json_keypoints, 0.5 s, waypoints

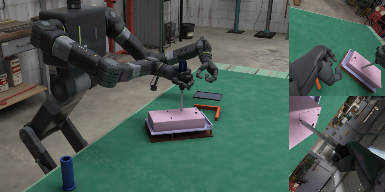R 559 24 221, 70 -71 -9, 70 71 -10, 0, tips 16 44 123, 24 52 125, 6 50 124, -10 37 75, -23 36 72. L 543 256 171, -18 -81 -56, -97 7 22, 8, tips 17 -30 107, 18 -63 108, 7 -44 74, -10 -40 66, -21 -39 59. Base. Camera 1081 -1256 719, -46 81 -37, 87 49 -1
{"right": {"points": [474.4, 109.0, 231.8, 551.8, 17.3, 221.7, 565.8, 31.5, 219.8], "thumb": [16.0, 44.2, 122.7], "index": [24.1, 51.7, 125.3], "middle": [5.9, 50.2, 124.0], "ring": [-9.9, 37.2, 75.0], "little": [-22.9, 35.9, 72.5]}, "left": {"points": [565.1, 353.1, 238.6, 529.7, 257.2, 174.3, 556.8, 255.3, 168.2], "thumb": [17.1, -30.5, 106.9], "index": [17.9, -62.8, 107.8], "middle": [6.5, -43.7, 74.5], "ring": [-10.0, -39.9, 65.7], "little": [-21.4, -39.1, 59.4]}, "base": [0.0, 0.0, 0.000]}

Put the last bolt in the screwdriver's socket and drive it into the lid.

{"right": {"points": [473.9, 109.5, 232.2, 551.4, 17.9, 221.5, 565.3, 32.1, 219.6], "thumb": [16.8, 50.2, 120.6], "index": [22.4, 45.7, 123.0], "middle": [5.6, 48.2, 122.6], "ring": [-10.2, 40.4, 64.9], "little": [-21.1, 38.8, 59.1]}, "left": {"points": [565.5, 353.1, 238.6, 530.1, 257.2, 174.2, 557.3, 255.3, 168.2], "thumb": [17.2, -30.2, 106.9], "index": [17.6, -62.8, 107.8], "middle": [6.5, -43.7, 73.8], "ring": [-10.0, -39.8, 65.7], "little": [-21.1, -39.4, 59.3]}, "base": [-0.1, 0.1, 0.000]}
